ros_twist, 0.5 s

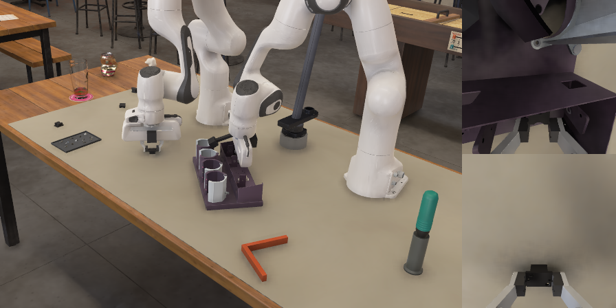R 429 -290 19, 0 0 -100, -79 62 0, 30. L 270 -22 39, -16 -21 -96, -54 -80 26, 22. Camera 1479 1068 888, -65 -61 -46, -70 72 4

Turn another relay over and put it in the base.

right_twist: {linear: {x: 0.002, y: 0.000, z: 0.028}, angular: {x: 0.00, y: 0.00, z: 0.00}}
right_gripper: {position: 0.024}
left_twist: {linear: {x: 0.000, y: 0.000, z: 0.000}, angular: {x: 0.00, y: 0.00, z: 0.00}}
left_gripper: {position: 0.015}
